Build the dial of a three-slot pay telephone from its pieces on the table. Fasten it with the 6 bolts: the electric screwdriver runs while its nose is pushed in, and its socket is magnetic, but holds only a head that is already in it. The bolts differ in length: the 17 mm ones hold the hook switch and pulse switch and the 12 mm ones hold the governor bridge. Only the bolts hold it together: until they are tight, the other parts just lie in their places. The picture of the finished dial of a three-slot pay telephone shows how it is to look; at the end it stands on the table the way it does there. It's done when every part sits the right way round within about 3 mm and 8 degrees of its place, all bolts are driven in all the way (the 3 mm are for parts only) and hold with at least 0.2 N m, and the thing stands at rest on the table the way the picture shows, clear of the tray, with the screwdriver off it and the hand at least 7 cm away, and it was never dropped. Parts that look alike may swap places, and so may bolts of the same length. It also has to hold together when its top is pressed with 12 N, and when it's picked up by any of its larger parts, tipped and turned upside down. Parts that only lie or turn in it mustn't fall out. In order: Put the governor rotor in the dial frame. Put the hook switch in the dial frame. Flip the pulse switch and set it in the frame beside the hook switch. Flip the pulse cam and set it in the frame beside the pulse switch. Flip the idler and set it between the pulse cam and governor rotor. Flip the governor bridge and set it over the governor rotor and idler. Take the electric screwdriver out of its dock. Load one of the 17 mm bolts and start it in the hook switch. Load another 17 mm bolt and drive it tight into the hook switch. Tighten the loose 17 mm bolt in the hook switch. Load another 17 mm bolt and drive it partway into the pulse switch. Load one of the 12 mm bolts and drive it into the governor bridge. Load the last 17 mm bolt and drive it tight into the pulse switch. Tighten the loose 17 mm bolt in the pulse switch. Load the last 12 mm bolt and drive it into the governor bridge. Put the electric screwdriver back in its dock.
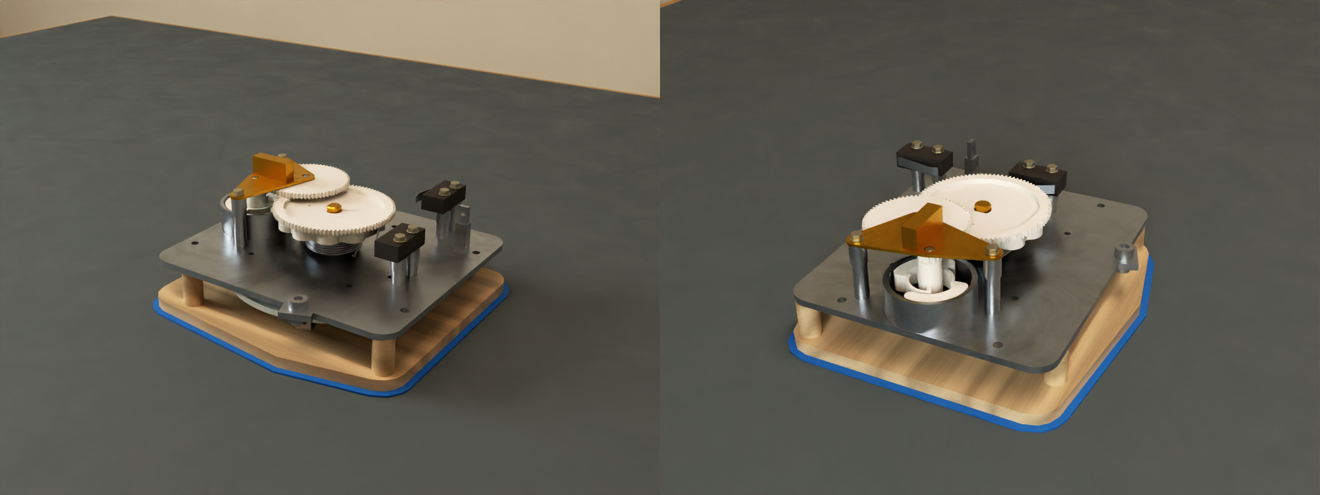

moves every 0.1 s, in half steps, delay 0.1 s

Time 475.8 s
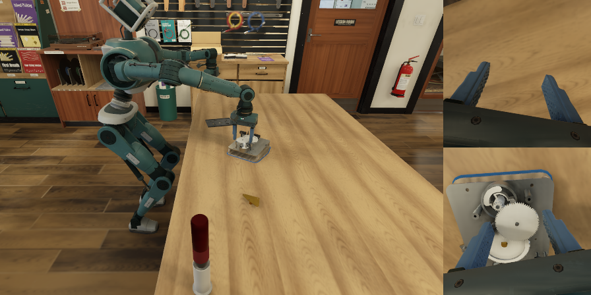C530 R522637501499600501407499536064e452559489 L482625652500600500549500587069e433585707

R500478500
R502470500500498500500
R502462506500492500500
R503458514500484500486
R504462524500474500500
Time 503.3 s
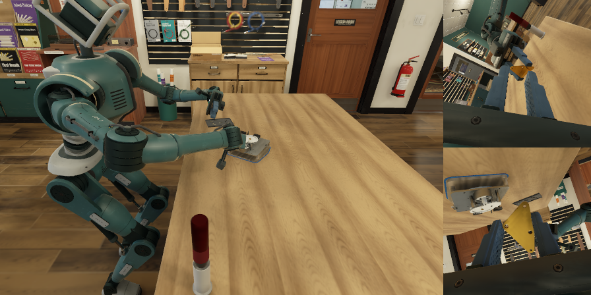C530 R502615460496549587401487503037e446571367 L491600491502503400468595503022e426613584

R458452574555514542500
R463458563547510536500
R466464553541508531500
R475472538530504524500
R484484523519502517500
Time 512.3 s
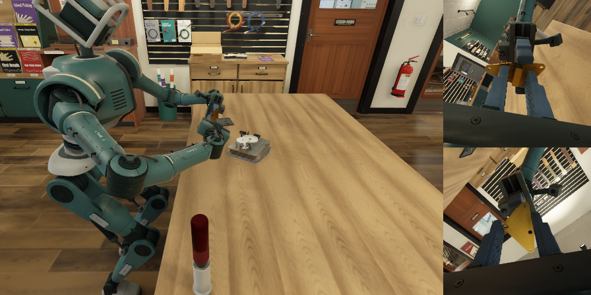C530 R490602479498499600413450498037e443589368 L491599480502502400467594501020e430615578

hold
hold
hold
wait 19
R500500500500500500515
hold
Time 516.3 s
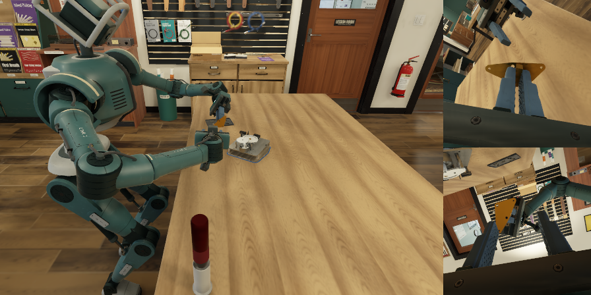C530 R489606457496525597400499496052e433580357 L498607482502536407452582530007e440601580

R495516466467474438500 L544540521562484523500
R495516466467470438500 L546542520564480521500
R495514464467466440500 L548540522564478519500
R495514464468464444500 L548538524565476515500
R495514466470460446500 L546534526563476513500
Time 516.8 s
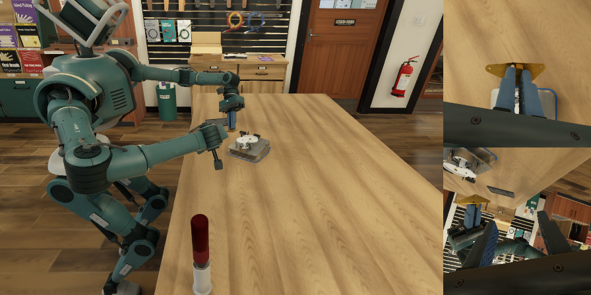C530 R488610448496554584419548466052e431575355 L511618488502580440431544557007e454584570

R495514466470458450500 L544532525561476509500
R495514464470458454500 L540530523555478508500
R495512464468454456500 L532532520546480504500e522472420
R495512464469448458500e504486502 L525534516536484503500
R495512464469446460500 L517532511524490500500
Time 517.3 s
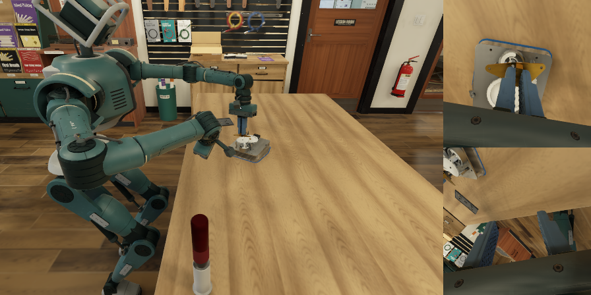C530 R486613439497576565465560428052e431571354 L521626494501599488417507555007e463573549

R495514462467444462500 L508528505514494501500
R495508462467440466500 L504514502
R493510462468438470500 L500510498
R495512460468438474500
R495510460468436476500
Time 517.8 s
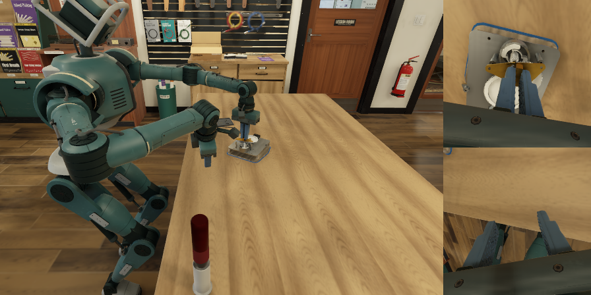C530 R485616429497592539526539411052e433568356 L524632496500600500414500550007e464574542

R495510462467436483500
R495512464469438486500
R495514466471442490500e511488507
R496518470475452492500
R498520478482462495500
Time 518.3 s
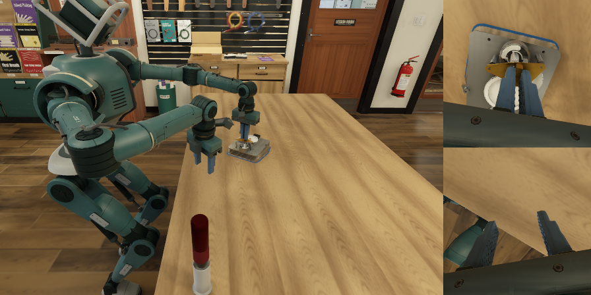C530 R484619419498599511575509434052e435566357 L524632496500600500414500551007e464574542

R499524484486472497500
R499520490492484499500 L500500500
R498514496
R500506498500498500500
hold
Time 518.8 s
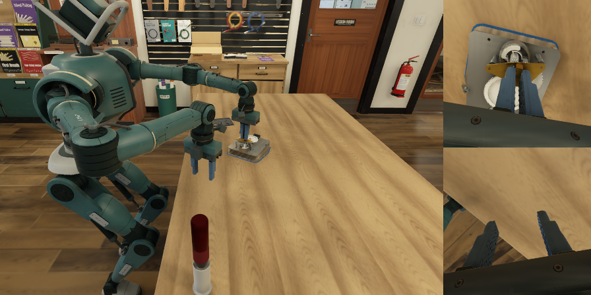C530 R484624416500600500587500451052e436567358 L524632496500600500414500551007e464574542

hold
hold
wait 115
L500502500
L498506500
L498508500
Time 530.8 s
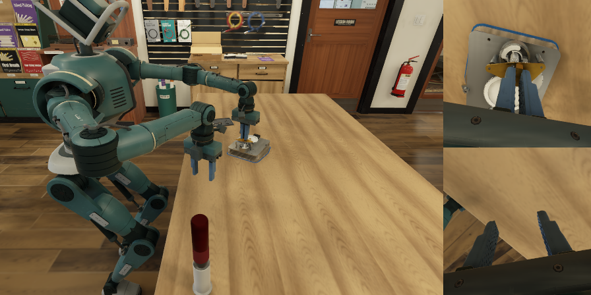C530 R484624416500600500588500452052e436567358 L524632496500600500414500551007e464574542

L498508502
L498508502
L500506500
L500504498
L500504498
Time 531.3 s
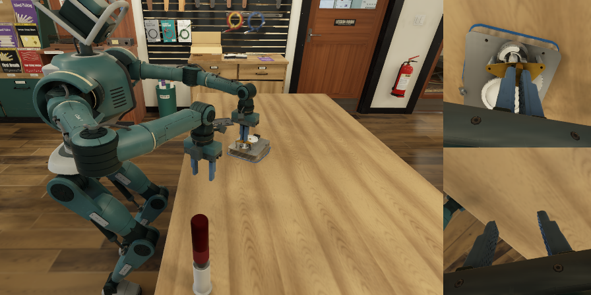C530 R484624416500600500588500452052e436567358 L523634496500600500414500551007e464575542

L500506500
hold
L500504500
L500500500
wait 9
L500500500500500500514
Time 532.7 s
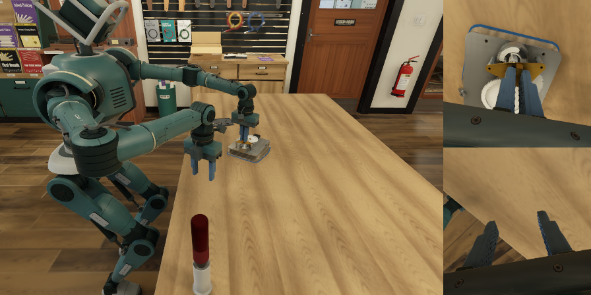C530 R484624416500600500588500452052e436567358 L523635496500600500414500551007e464575542

L500500500500502500511
hold
L500500500500500500500
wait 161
R500496500 L500496500
R500484500e500484500 L500484500e500484500
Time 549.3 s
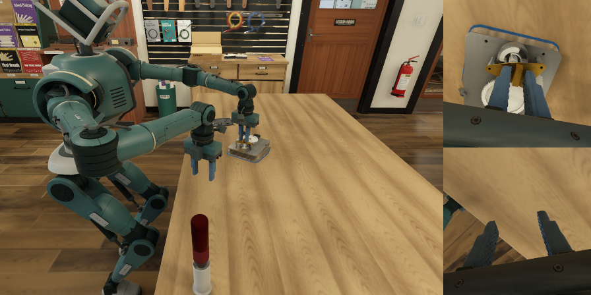C530 R484624416500600500588500452052e436567358 L523635496500600500414500551018e464575542

R500468500e500468500 L500468500e500468500
R500454500e500452500 L500454500e500454500
R500446500e500444500 L500448500e500446500
R500438500e500436500 L500440500e500436500
R500434500e500434500 L500434500e500432500
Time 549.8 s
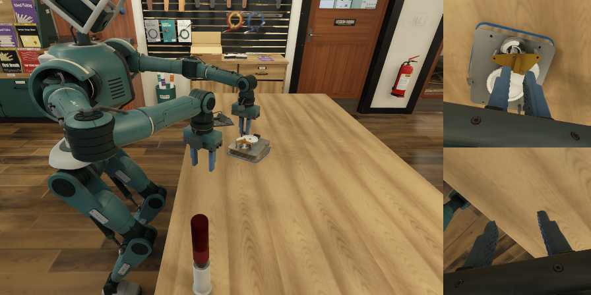C530 R484613416500600500588500452052e436558358 L523624496500600500414500551018e464567542

R500434500e500434500 L500432500e498432500
R500438500e500438500 L500438500e498438498
R500448500e500446500 L500446500e498446498
R500458500e500456500 L500458500e498458498
R500474500 L500472500
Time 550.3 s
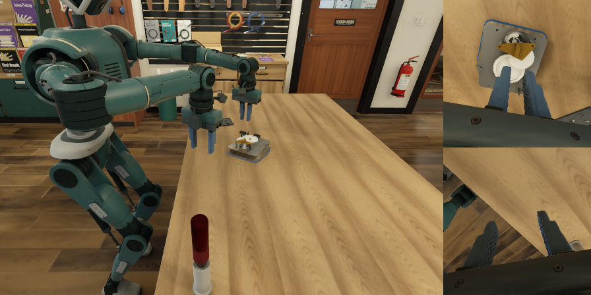C530 R484598416500600500588500452052e436542358 L523608496500600500414500551018e464550542

R500488500
hold
hold
hold
hold
hold
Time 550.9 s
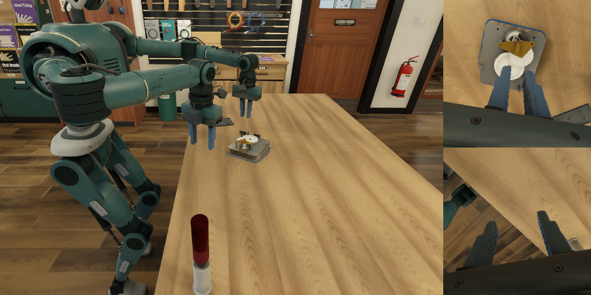C530 R484595416500600500588500452052e436539358 L523606496500600500414500551018e464547542

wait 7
R500500500500500500508
R500500494500502500500 L500496500
R501498484500508500500 L500492500
R502496470500514500500 L500486500
R503494456500520500500 L498482500
R503494436500530500500 L498478500
